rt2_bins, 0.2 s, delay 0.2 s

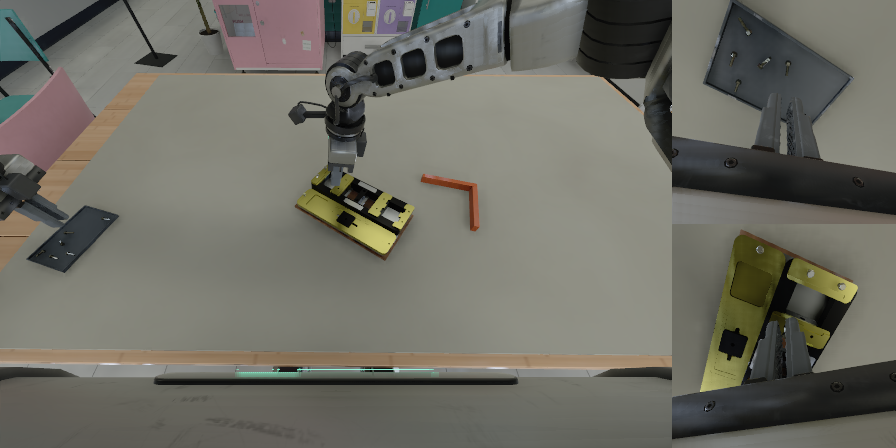R 487 1 74, 1 11 -99, 100 0 1, 6. L 389 571 59, 0 -3 -100, 100 2 0, 8. Base. Head 0 57. Camera 110 0 467, 55 0 -84, 0 -100 0

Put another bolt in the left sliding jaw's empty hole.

0 128 128 128 128 128 128 254 128 128 128 128 128 128 234 128 128 128 128 128
